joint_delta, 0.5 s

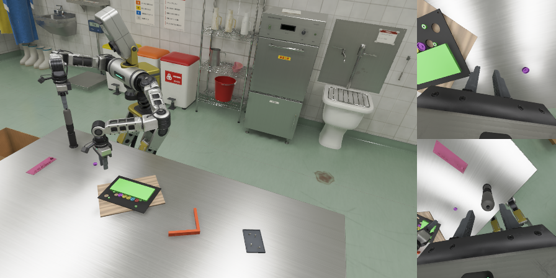R joints 103 10 -83 81 -79 101 -91, 441 8 273, 0 0 -100, -28 -96 0, 56. L joints 67 68 -74 99 -99 86 26, 431 367 79, 0 1 -100, -6 -100 -1, 29. Torso joints 364. Base. Camera 902 1476 986, -62 -57 -53, -71 70 9

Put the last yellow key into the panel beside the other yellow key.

L480375474562439505528500 B500500500
